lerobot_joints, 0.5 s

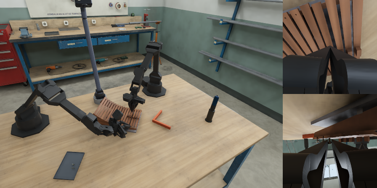R joints 43 45 78 86 51 -115, 400 58 50, -16 91 -39, -99 -16 1, 6. L joints 55 8 113 1 44 -4, 294 131 66, 14 -22 -96, 85 53 0, 0. Camera 1048 -253 751, -72 43 -54, 49 87 4
{"right_j1.pos": 42.7, "right_j2.pos": 45.5, "right_j3.pos": 78.1, "right_j4.pos": 86.3, "right_j5.pos": 50.6, "right_j6.pos": -114.8, "right_grip.pos": 9, "left_j1.pos": 55.0, "left_j2.pos": 8.1, "left_j3.pos": 112.8, "left_j4.pos": 1.1, "left_j5.pos": 43.8, "left_j6.pos": -3.5, "left_grip.pos": 0}

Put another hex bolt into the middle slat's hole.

{"right_j1.pos": 42.7, "right_j2.pos": 45.7, "right_j3.pos": 78.2, "right_j4.pos": 86.8, "right_j5.pos": 50.5, "right_j6.pos": -115.1, "right_grip.pos": 0, "left_j1.pos": 55.7, "left_j2.pos": 8.1, "left_j3.pos": 112.4, "left_j4.pos": 0.8, "left_j5.pos": 44.3, "left_j6.pos": -2.7, "left_grip.pos": 0}
